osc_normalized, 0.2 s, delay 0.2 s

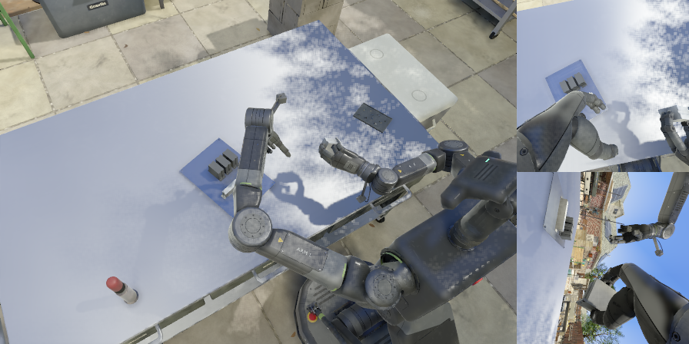R 495 -26 180, 93 -20 -33, 32 87 37, 47, tips 15 16 124, 23 77 125, 6 77 125, -10 43 56, -22 42 51. L 531 175 261, -47 -45 -76, -79 -17 59, 71, tips 15 -4 125, 24 -90 126, 6 -90 125, -10 -40 66, -21 -39 60. Base. Camera 25 593 1244, 41 -28 -87, -50 -87 4

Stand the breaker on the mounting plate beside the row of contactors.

[-0.003, 0.145, 0.101, -0.134, -0.277, 0.110, 0.33, 0.000, 0.000, 0.000, 0.000, 0.000, 0.000, 0.000, 0.000, 0.000, 0.000, 0.000, 0.000, 0.000, 0.000, 0.000, 0.012, -0.116, 0.006, -0.088, 0.273, 0.122, -0.53, 0.000, 0.006, 0.000, 0.000, 0.000, 0.000, 0.000, 0.000, 0.000, 0.000, 0.000, 0.000, 0.000, 0.000, 0.000, 0.000, 0.000, 0.000]
